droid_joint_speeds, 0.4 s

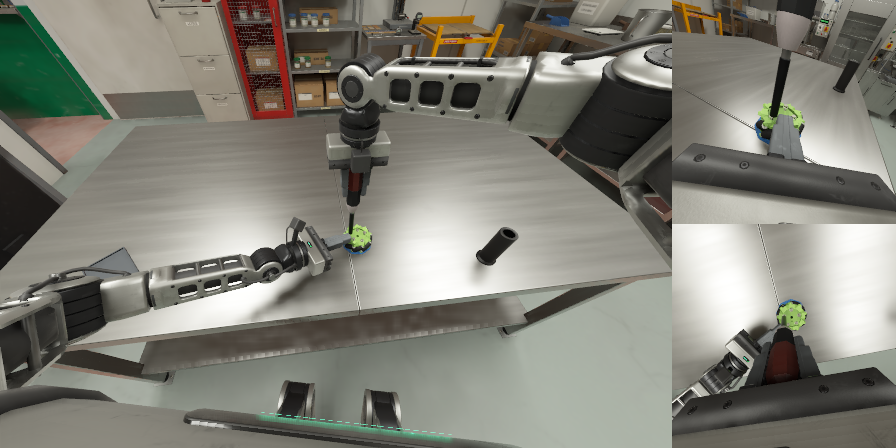R joints 96 9 -100 73 98 -83 52, 490 0 191, 0 0 -100, 20 -98 0, 30. L joints 34 39 -77 93 -119 -9 -15, 462 12 45, 56 -80 -21, -82 -58 0, 0. Torso joints 409. Base. Head 5 50. Camera 115 7 518, 64 6 -77, 9 -100 0

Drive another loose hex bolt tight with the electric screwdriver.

[0.00, 0.00, 0.00, 0.00, 0.00, 0.00, 0.00, 0.82, 0.00, 0.00, 0.00, 0.00, 0.00, 0.00, 0.00, 1.00, 0.000, 0.000, 0.000, 0.000, 0.00, 0.00]
